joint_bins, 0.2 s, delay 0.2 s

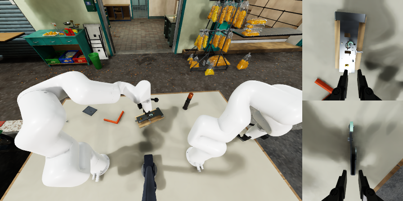R joints -28 13 -49 138 16 36 -120, 149 -737 60, -1 3 -100, 51 -86 -3, 26. L joints 72 2 -26 128 0 50 -17, 369 1 155, 1 0 -100, -90 -44 -1, 21. Camera -83 -6 805, 65 -5 -76, -8 -100 0

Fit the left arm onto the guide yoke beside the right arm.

128 128 128 128 128 128 128 75 128 128 128 128 128 128 128 60
